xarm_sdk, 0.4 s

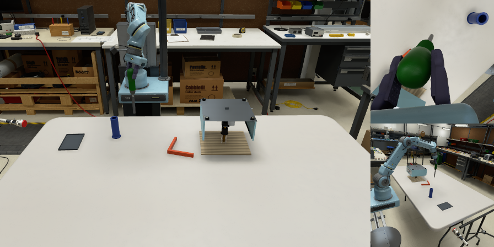R 673 51 387, 26 -27 -93, -72 -70 0, 34. Base. Camera 1883 246 811, -87 4 -49, 4 100 1
arm.set_servo_cartesian([672.7, 50.9, 386.9, 179.8, -22.1, -45.6])
arm.set_gripper_position(406)
base.move(0.0, 0.0, 0.0)

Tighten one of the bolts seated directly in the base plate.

arm.set_servo_cartesian([711.0, 93.0, 407.6, 179.8, -22.4, -40.6])
arm.set_gripper_position(5)
